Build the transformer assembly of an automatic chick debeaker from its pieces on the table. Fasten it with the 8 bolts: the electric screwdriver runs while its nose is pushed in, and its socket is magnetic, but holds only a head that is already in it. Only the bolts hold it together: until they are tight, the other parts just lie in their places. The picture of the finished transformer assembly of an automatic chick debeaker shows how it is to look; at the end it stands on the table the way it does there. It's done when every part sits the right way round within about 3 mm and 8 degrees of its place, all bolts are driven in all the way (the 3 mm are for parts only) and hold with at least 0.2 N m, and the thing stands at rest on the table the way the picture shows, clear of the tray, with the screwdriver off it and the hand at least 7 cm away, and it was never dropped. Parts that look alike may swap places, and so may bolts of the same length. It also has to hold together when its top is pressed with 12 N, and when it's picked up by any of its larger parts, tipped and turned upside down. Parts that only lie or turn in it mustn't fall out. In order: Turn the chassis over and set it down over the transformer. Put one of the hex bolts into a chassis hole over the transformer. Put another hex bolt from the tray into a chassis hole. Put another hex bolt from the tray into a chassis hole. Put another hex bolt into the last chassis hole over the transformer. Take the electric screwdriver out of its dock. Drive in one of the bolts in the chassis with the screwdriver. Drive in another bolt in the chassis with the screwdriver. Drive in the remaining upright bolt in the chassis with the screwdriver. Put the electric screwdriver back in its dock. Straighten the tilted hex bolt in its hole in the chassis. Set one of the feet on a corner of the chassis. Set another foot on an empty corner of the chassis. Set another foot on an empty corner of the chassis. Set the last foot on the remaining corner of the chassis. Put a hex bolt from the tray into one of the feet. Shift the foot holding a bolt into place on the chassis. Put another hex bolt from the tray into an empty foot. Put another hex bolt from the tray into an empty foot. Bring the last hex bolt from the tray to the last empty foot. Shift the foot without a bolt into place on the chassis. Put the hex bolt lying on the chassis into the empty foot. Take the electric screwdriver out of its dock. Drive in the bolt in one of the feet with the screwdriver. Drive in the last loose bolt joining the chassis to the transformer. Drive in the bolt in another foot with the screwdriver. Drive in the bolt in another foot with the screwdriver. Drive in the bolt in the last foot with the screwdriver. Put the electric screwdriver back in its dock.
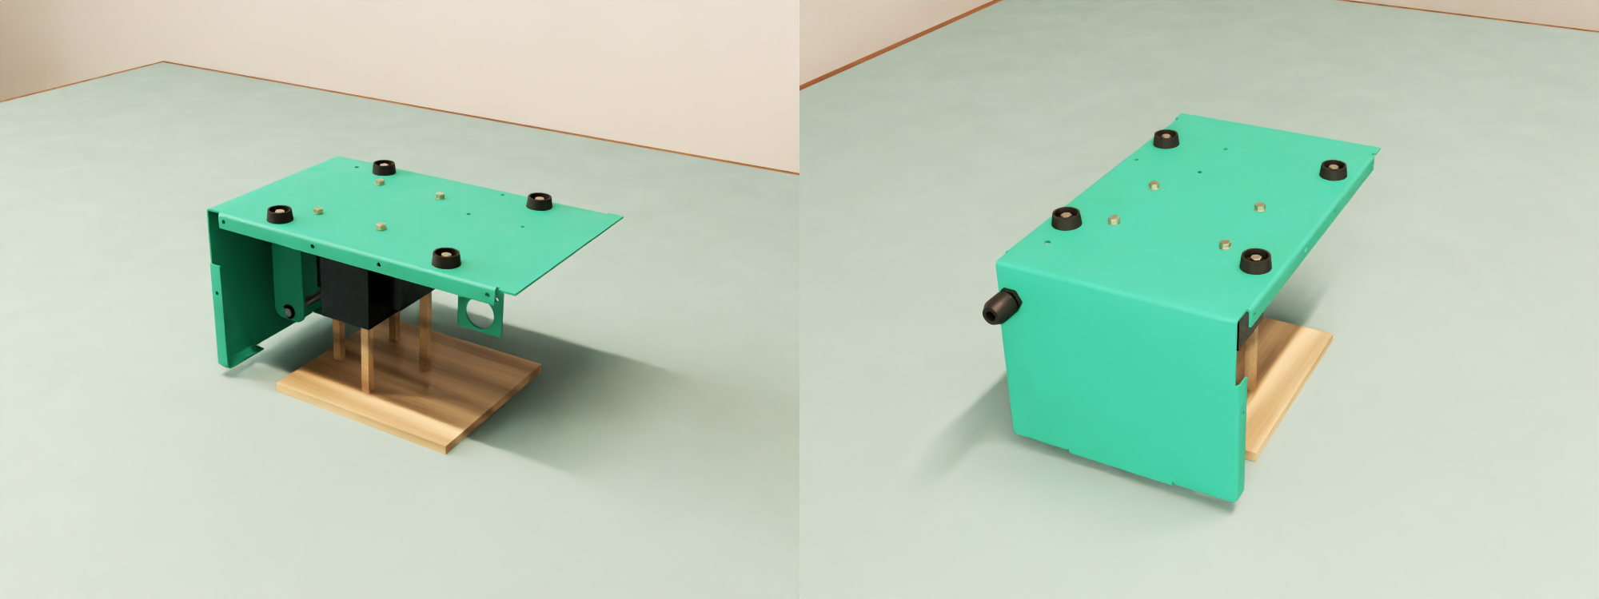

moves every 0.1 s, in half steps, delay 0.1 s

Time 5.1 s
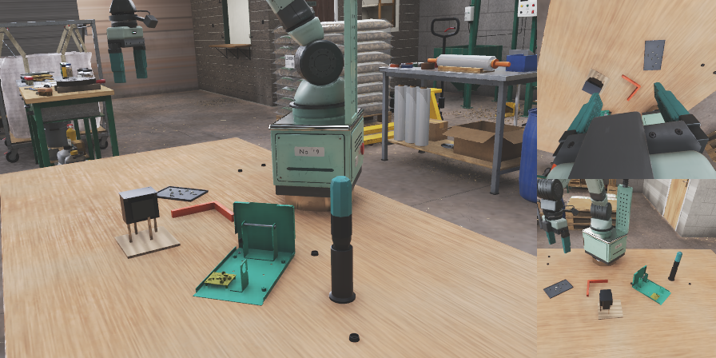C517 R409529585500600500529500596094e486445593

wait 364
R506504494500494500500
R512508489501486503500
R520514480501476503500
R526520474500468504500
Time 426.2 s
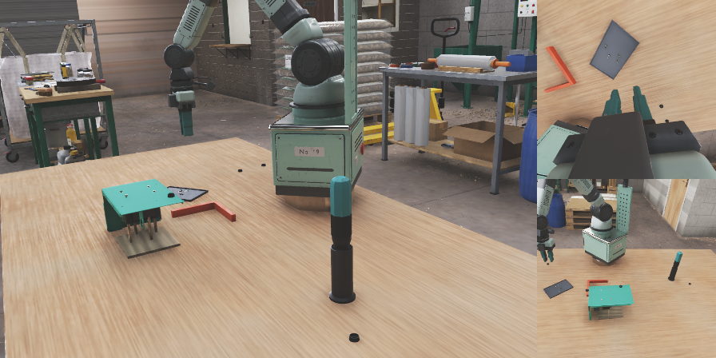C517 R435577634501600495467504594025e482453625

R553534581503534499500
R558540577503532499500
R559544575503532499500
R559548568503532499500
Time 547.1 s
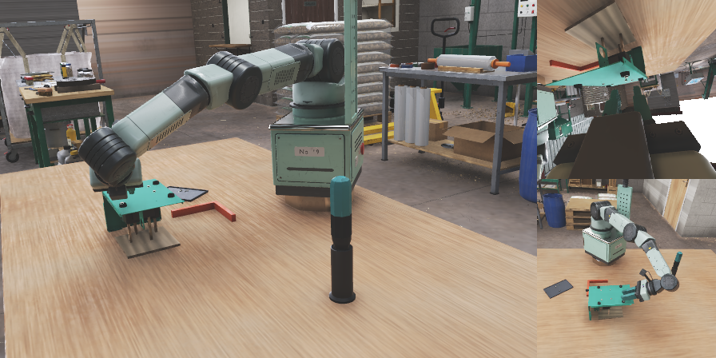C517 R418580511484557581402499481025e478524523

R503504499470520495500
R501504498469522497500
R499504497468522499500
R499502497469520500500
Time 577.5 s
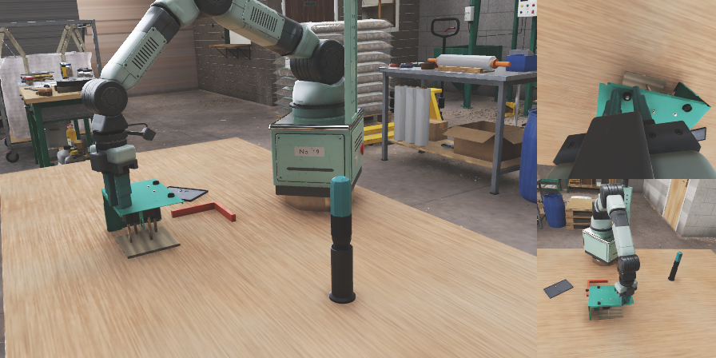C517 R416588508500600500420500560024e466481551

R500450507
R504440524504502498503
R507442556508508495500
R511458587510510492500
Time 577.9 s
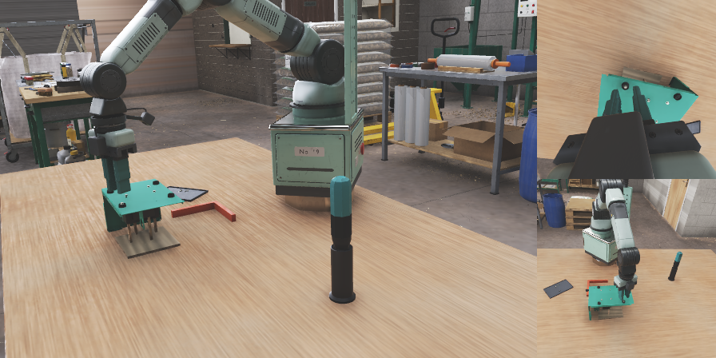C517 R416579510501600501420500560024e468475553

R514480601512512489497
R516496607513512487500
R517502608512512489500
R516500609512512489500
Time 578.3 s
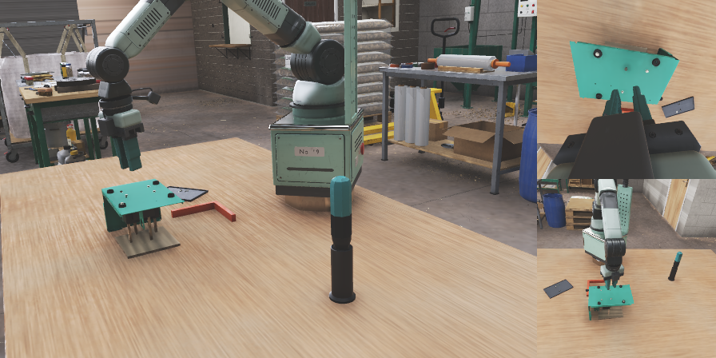C517 R420573533509599510426500568024e470466564

R516498609513514487500
R516498607513514487500
R516500607512512489503
R514502608510512488500
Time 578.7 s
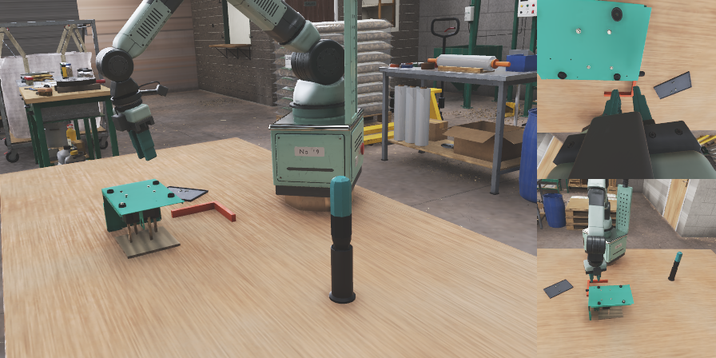C517 R423573554518597516433500574024e469463571

R517504608511512486500
R516508607511512486497
R517514605510512488500
R516522602510512488500
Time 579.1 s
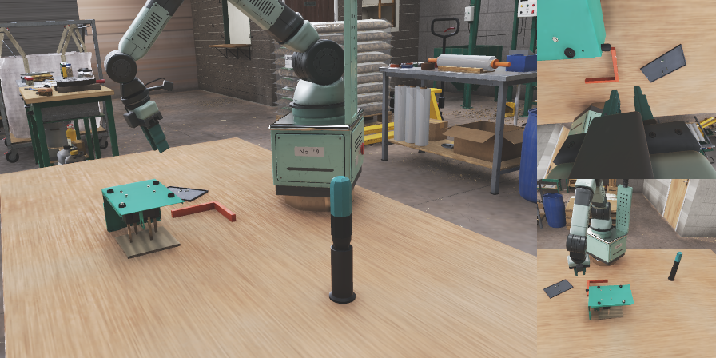C517 R426574578529593521440501580027e467463579

R515532597510512488500
R515544597509512486500
R515554592507510488500
R513558584506510490500
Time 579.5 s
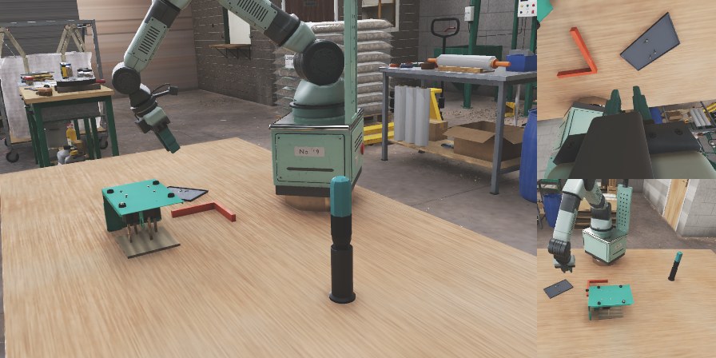C517 R430581600540588524448501585024e460468586

R511566580506510490503
R509576572506508490500
R508580555505506492497
R508580540503504495500
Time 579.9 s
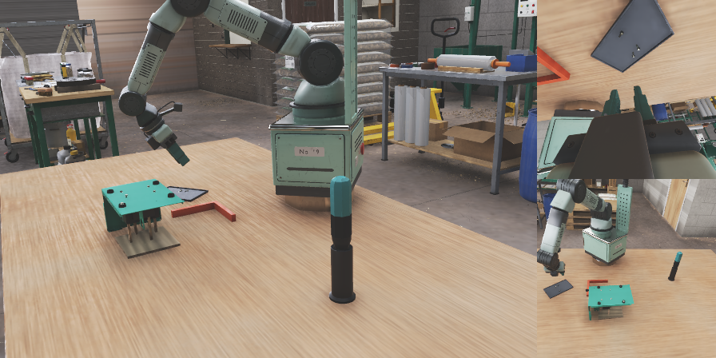C517 R432595617549583525454501589027e451481594

R504572524
R501556510
R501538503500500500500
R500524500
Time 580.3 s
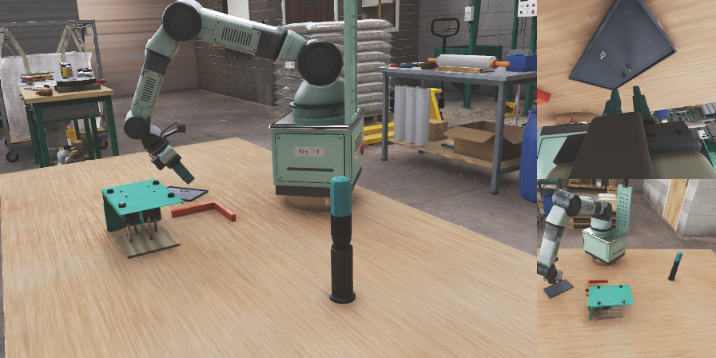C517 R433611623552582525456501590024e445494597

hold
R498502499502500501503
hold
R500500500500500500500
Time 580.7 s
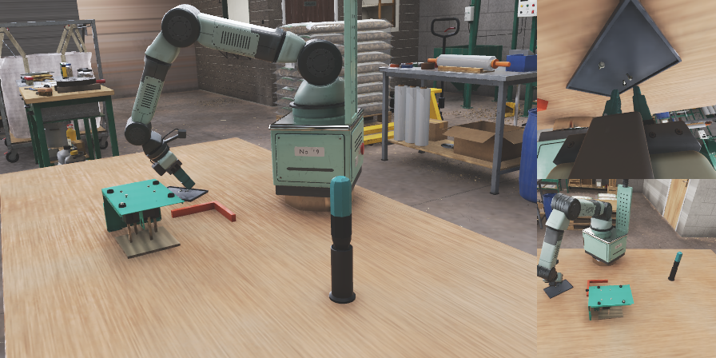C517 R433614623552582526456500590025e445497597

R500500500500500500497
hold
hold
hold
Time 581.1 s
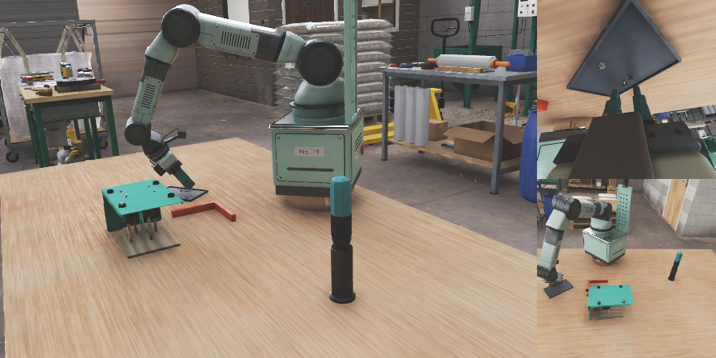C517 R433614623552582526456500590024e445497597

hold
Re501496522
hold
R500500500500500500503
R500500500
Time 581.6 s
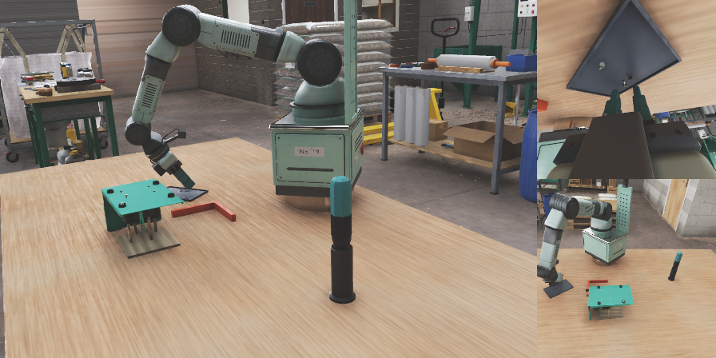C517 R433614623552582526456500590024e445497599

hold
R500500500500500500497
R500500500
hold
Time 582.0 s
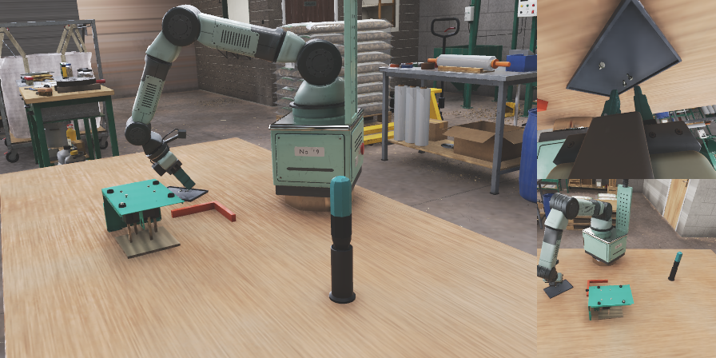C517 R433614623552582526456500590027e445497599

hold
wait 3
R500500500500500500503
hold
R500500500500500500497
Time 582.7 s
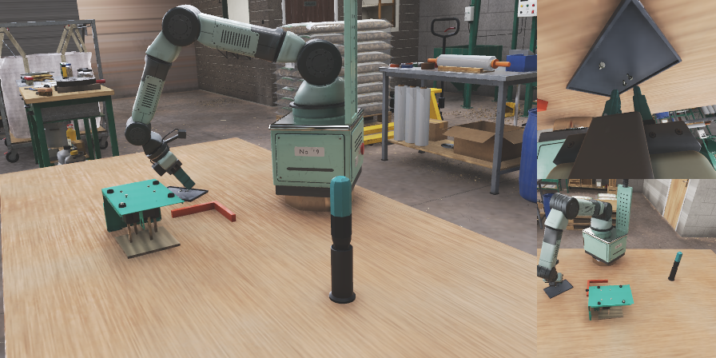C517 R433614623552582526456500590027e445497599

hold
hold
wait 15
R500500500500500500496
R500502500
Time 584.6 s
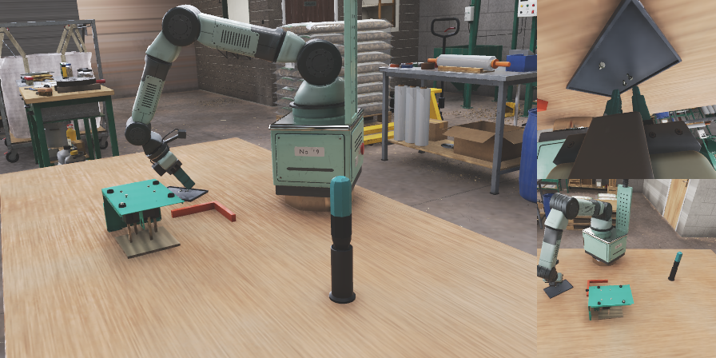C517 R433614623552582526456500590022e445497599

R500504500
R500508500500500500496
R500510500
R500510500
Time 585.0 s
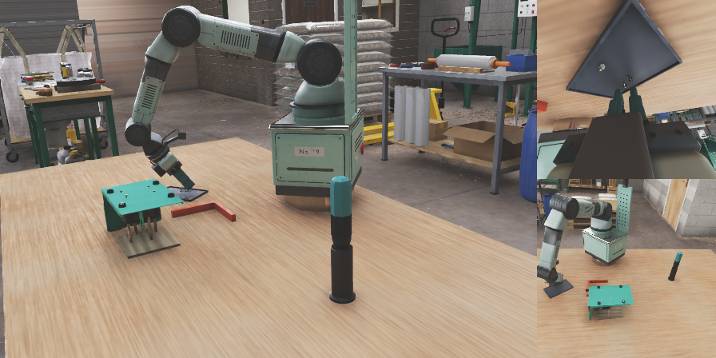C517 R433615623552582526456500590014e444498599

R500508500500500500496
hold
R500502500500500500497
hold
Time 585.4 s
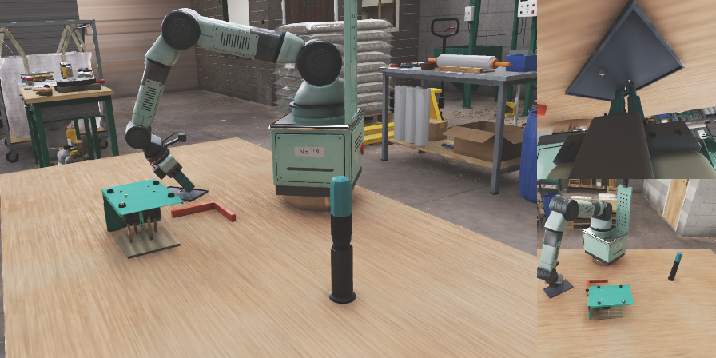C517 R433617623552582526456500590010e444499599

R500500500500500500497
hold
hold
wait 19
R500496500
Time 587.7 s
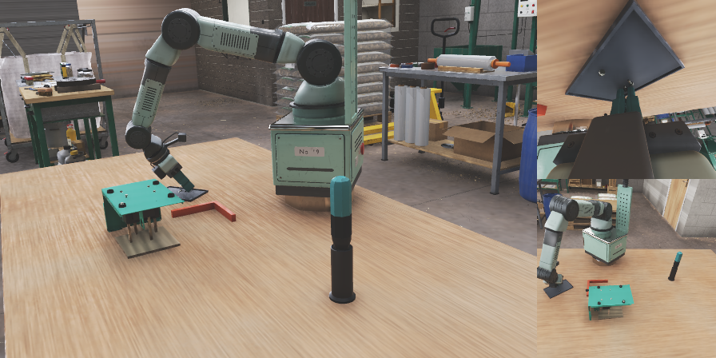C517 R433617623552582526456500590006e444499599

R499486497
R497484486
R490494470
R490504468
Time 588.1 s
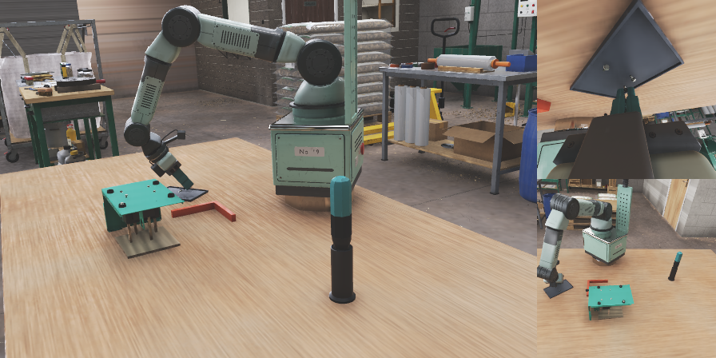C517 R433614621552582526456500590006e445497599

R496512481
R498514492
hold
R500502500
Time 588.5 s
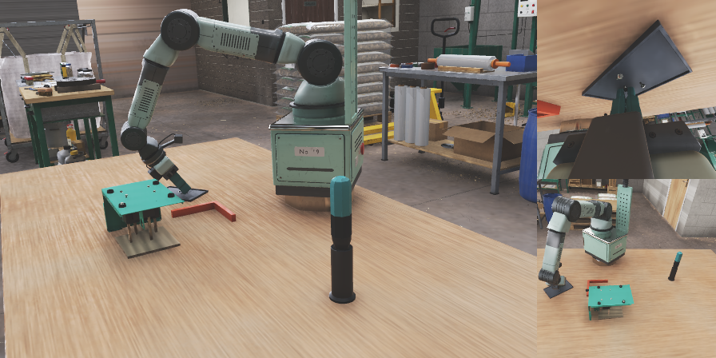C517 R432616617552581526456500590006e444499596

hold
hold
hold
R500500500500500500516
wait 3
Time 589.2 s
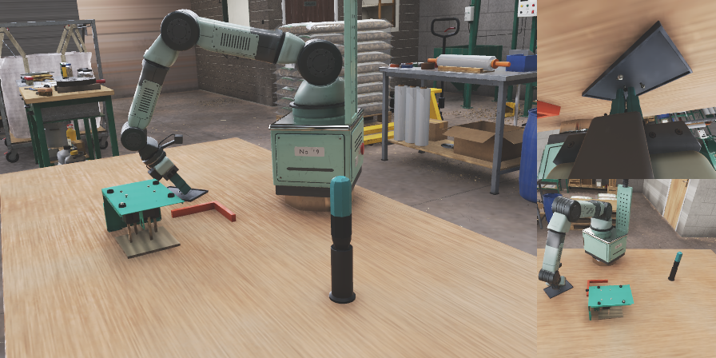C517 R432617617552582526456500590014e444499596

hold
hold
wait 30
R500496500
R500488500
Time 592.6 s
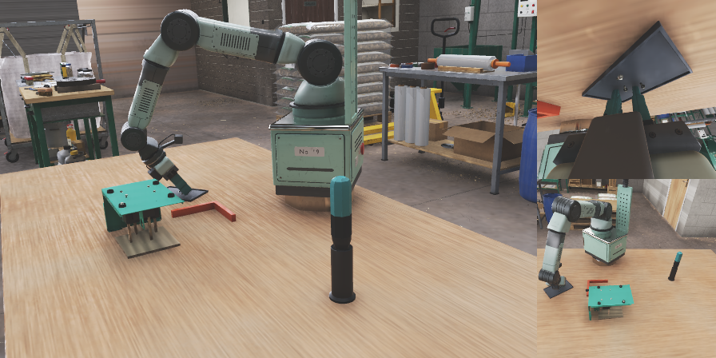C517 R432617617552582526456500590022e444499596

R499482502498500503500
R501482503495500508500
R502486501489500517500
R502496501485500524500
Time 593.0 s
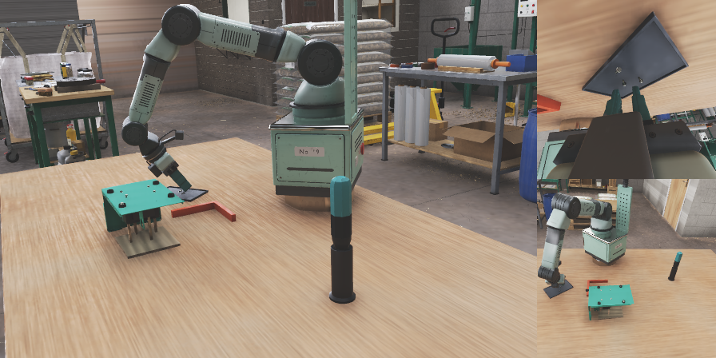C517 R432613617549584524456500590022e445495597

R502500504485500528500
R503492502485500531500
R503488499486500529500
R503500499490500524500
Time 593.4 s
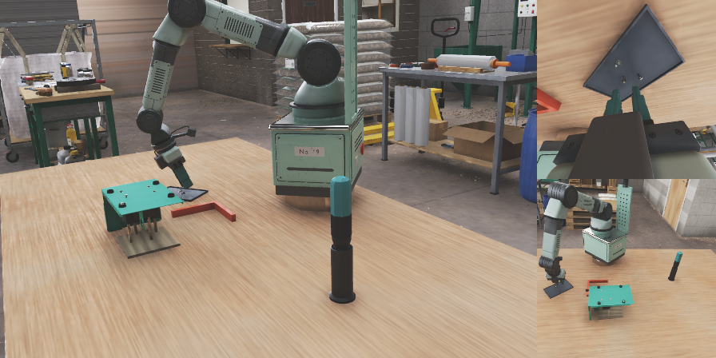C517 R432612618529595513455501589022e451482605

R502514501492500516500
R500518500
R500518500
R500510500
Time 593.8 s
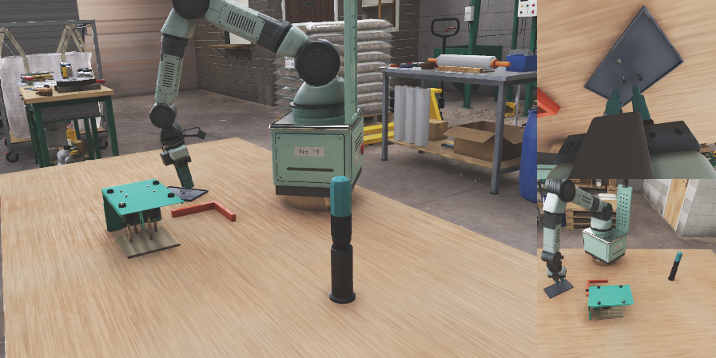C517 R433614618519598509455501589022e452481608

R500504500
hold
hold
Re501498506
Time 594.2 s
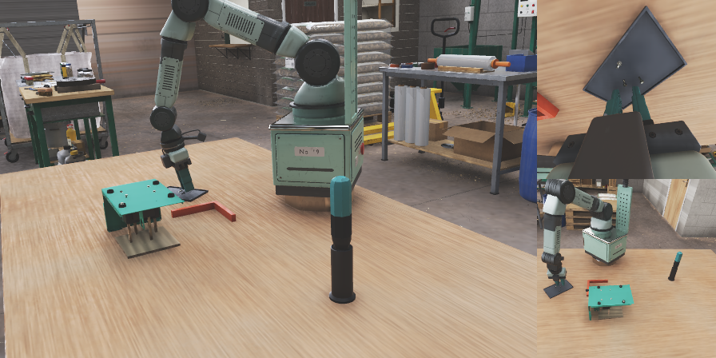C517 R433615618519598509455501589022e451482608

hold
hold
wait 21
R500500500500500500496
R500502500
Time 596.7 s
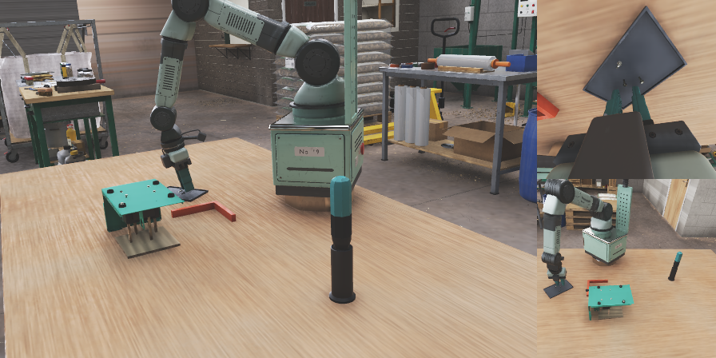C517 R433615618519598509455501589022e451482608

R500504500
R500508500500500500496
R500510500
R500510500
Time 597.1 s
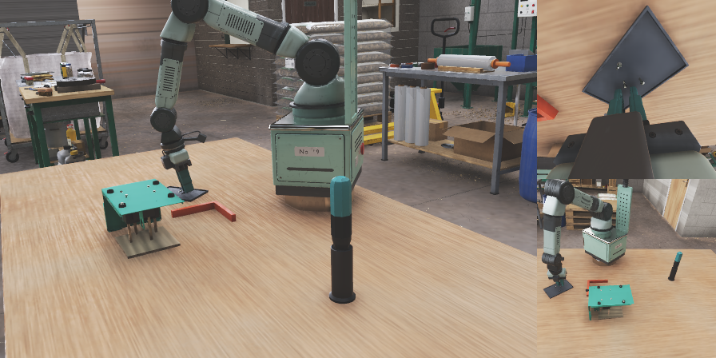C517 R433617618519598509455501589014e451483608

R500508500500500500496
hold
R500502500500500500497
hold
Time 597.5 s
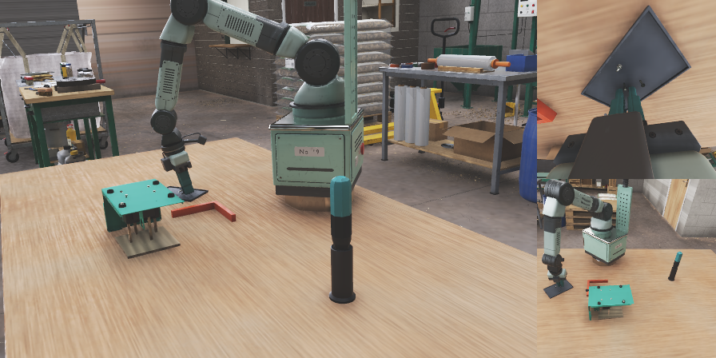C517 R433618618519598509455501589006e450484608

R500502500500500500497
hold
hold
R500502500500500500506
hold
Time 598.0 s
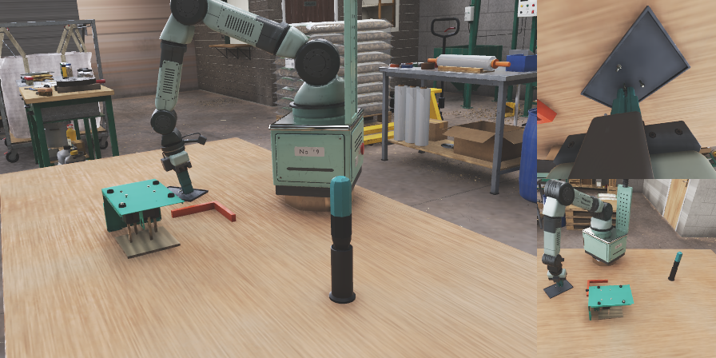C517 R433618618519598509455501589005e450484608

hold
hold
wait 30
R500498500
R500486500
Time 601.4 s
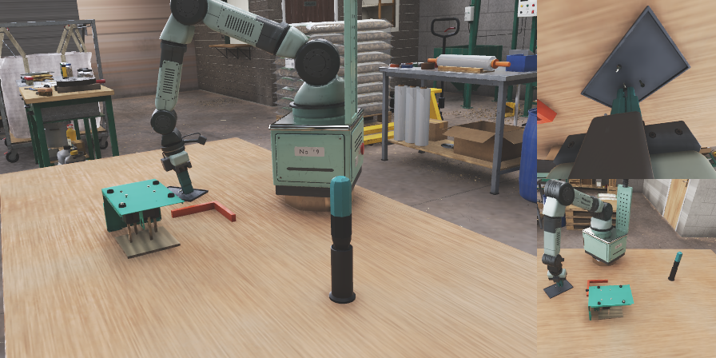C517 R433618618519598509455501589005e450484608

R500472500
R499454497500498500500
R500436493502494497500
R499420483504488490500
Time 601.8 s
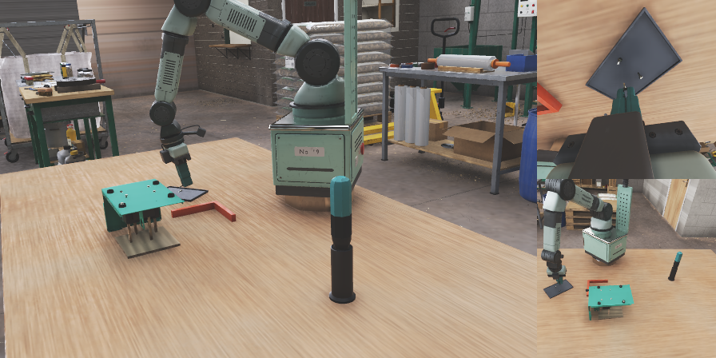C517 R433610617519598510454500589005e453479608

R497414475506480487500
R495418466510474485500
R496428462513470482500
R496442462513470482500
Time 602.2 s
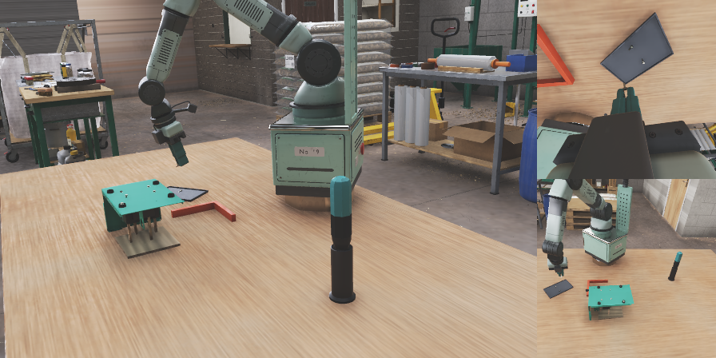C517 R432592611526595519441501580005e460468601

R496450462515470484500
R494452461517470485500
R495458459517470485500
R493464458517470485500
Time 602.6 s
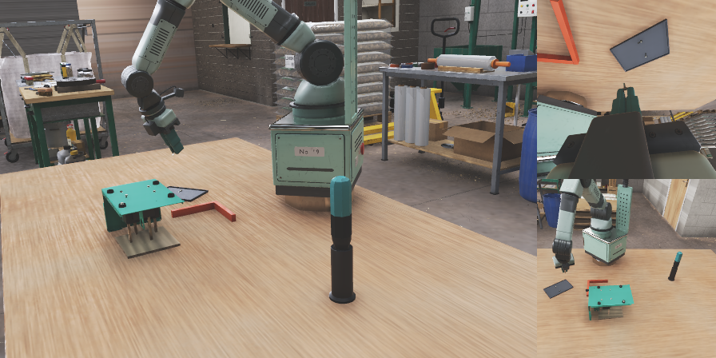C517 R431581603531588536424500565005e462465590

R492470457518470486500
R492476457520470487500
R492480457521472489500
R494484454521472489500
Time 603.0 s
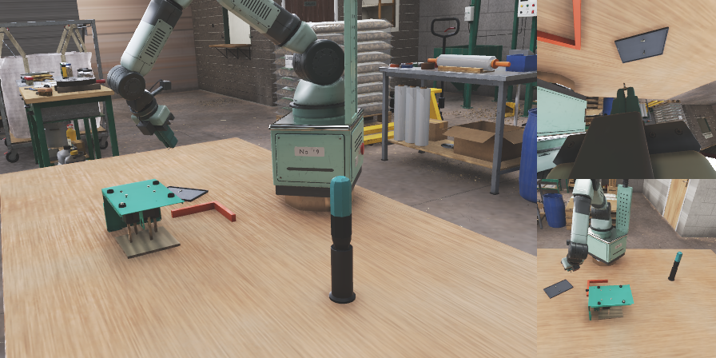C517 R429574593529578555411501546005e463467579

R493488451521472489500
R494490449521472492500
R496492446523472493500
R497492441525472494500
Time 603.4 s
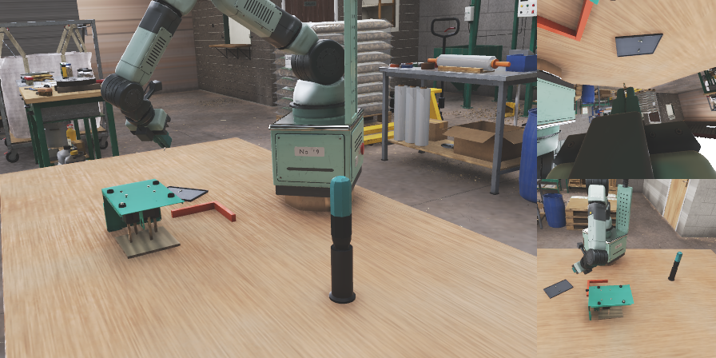C517 R428572582520566572403502526005e464471567

R497496437524472496500
R500498436524472496500
R502498433525472497500
R505498428526474500500
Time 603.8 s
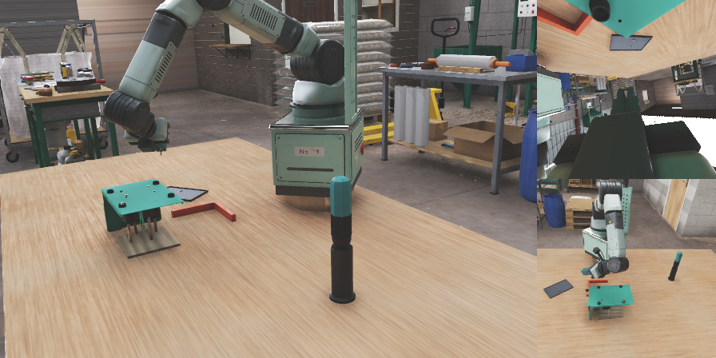C517 R427571569506551586400502505005e466478553

R510496424525474502500
R516494422526474504500
R521492418526474504500
R526490414525474506500
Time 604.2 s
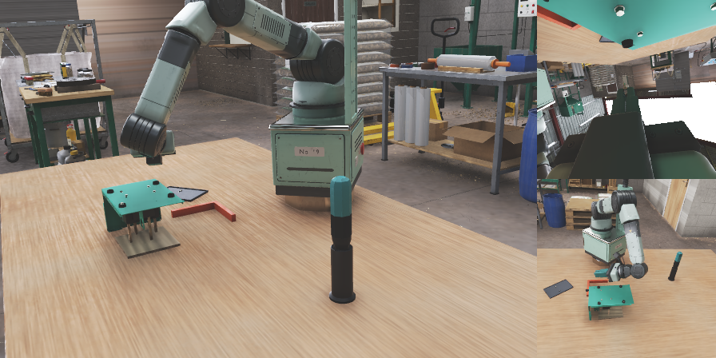C517 R430569551487533593401501486005e473487538

R531492413525474509500
R534498413525474509500
R534512413524476510500
R528534430518480509500
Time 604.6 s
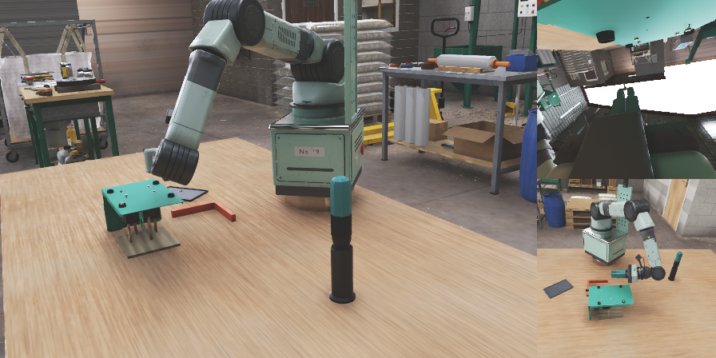C517 R437568532467514593406500467005e484497524

R519548451513486506500
R510548476508492503500
R503542492
R500532500
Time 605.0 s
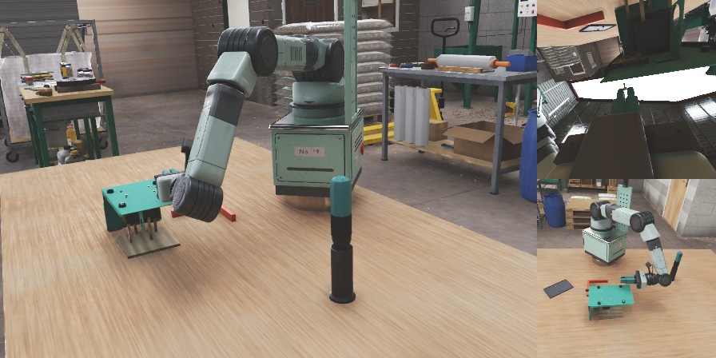C517 R440579523458505591409499458005e490514516

R500522500
R500510500
hold
hold
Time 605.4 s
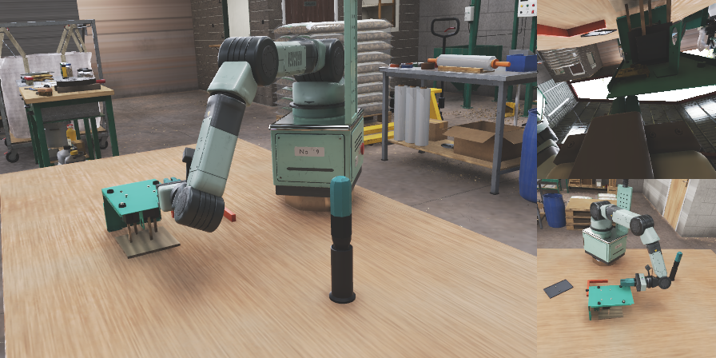C517 R440582523458505591409499458005e490517516

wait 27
R500502500
R500504500
R500506500501500498500
hold
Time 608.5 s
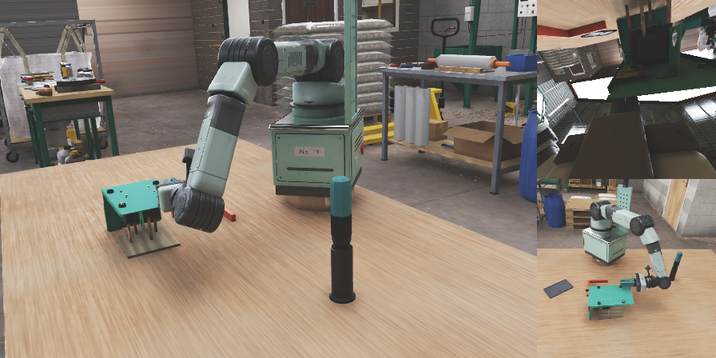C517 R440583523458505591409500458005e490517516

R500504500
R500506500
R500506500
R500504500
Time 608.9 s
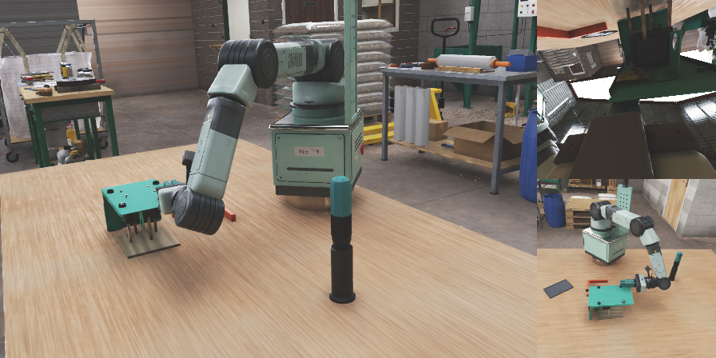C517 R440584523458505591409500458005e490518516

R500504500
hold
hold
hold
